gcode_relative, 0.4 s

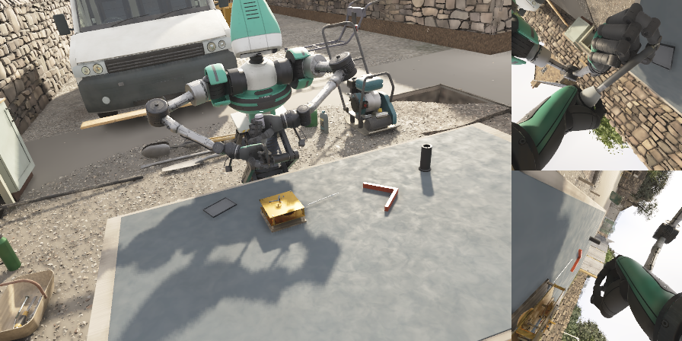R 518 -117 887, 90 33 -26, -35 94 0, 0, tips 17 41 106, 19 54 108, 7 43 71, -10 41 63, -22 40 57. L 523 -182 1033, 44 -90 0, 88 43 20, 0, tips 35 -65 102, 20 -38 68, 5 -37 68, -10 -32 64, -22 -31 60. Base. Camera 1747 -413 1563, -86 17 -47, 26 96 -14

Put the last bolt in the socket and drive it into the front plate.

T2 G91 G1 X-0.3 Y0.8 Z-2.2
T2 M100 (index) -1.2 0.0 1.0
T2 M100 (middle) 1.2 0.0 0.0
